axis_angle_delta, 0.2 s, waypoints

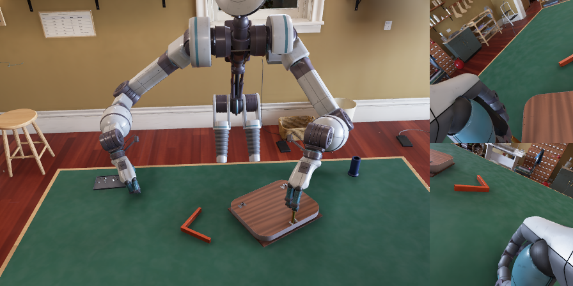R 542 -488 769, -8 22 -97, 97 24 -2, 0, tips 24 50 133, 28 65 135, 9 55 83. L 810 145 914, 0 -2 -100, -88 48 -1, 23, tips 21 -36 153, 33 -79 154, 9 -79 154. Base. Camera 1793 -144 1795, -85 0 -53, 2 100 -3

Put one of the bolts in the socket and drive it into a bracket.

right position: 0.0 0.0 0.3; rotation: 0.89 0.43 -0.13 0.1; thumb: 0.1 0.4 -0.2; index: 0.0 -0.3 -0.2; middle: 0.0 0.0 -0.4
left position: 0.0 0.0 1.5; rotation: -0.22 -0.97 0.03 0.1; gripper: 0.8; thumb: 0.2 -2.7 -0.9; index: -0.1 1.2 -0.5; middle: 0.0 1.3 -0.6
base: 0.0 0.0 0.0
